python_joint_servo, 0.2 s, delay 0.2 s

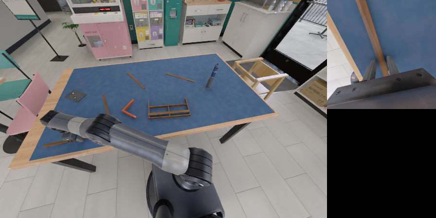R joints -61 79 20 0 80 -30, 388 597 17, 0 0 -100, 100 2 0, 32. Torso joints 430. Base. Camera 13 140 687, 59 -12 -80, -20 -98 0
arm.servo_j([-1.069, 1.375, 0.355, 0.003, 1.400, -0.526])
arm.gripper.move(0.032)
torso.move(0.430)
base.move(0.000, 0.000, 0.000)

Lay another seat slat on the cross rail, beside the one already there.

arm.servo_j([-1.070, 1.386, 0.339, 0.003, 1.406, -0.534])
arm.gripper.move(0.027)
